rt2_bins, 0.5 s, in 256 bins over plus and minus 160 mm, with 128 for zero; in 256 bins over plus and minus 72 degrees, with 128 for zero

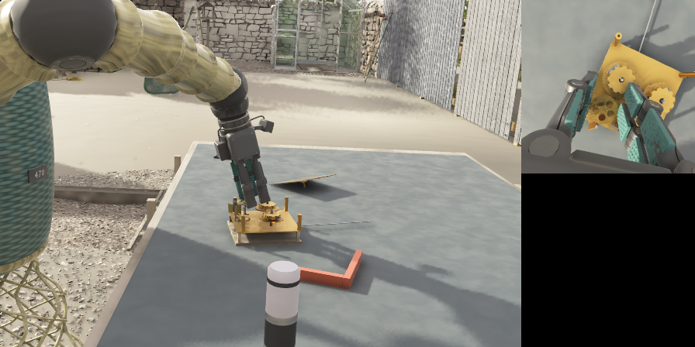R 623 129 76, 23 18 -95, 55 -83 -3, 38. Camera 924 -986 428, -24 94 -26, 96 26 5

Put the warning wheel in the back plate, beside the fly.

0 127 126 129 131 127 128 195
